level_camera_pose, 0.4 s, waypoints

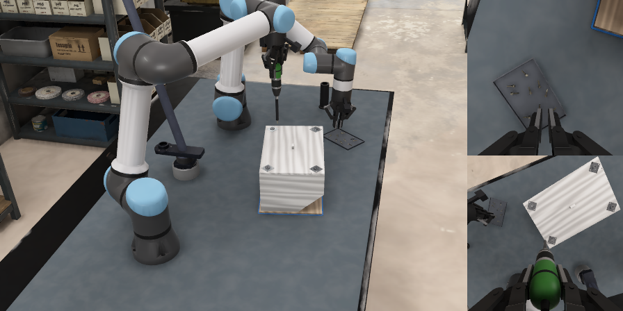R 103 761 1769, 1 100 0, -60 0 -80, 35. L 353 1067 1926, -8 100 -4, -99 -9 -10, 10. Camera 1143, -3 53 85, 100 6 0
R526690692501600500440500420035 L588767731492600496401491490010

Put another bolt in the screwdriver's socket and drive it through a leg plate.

R526690692501600500440500420025 L590773733496600500400496497010
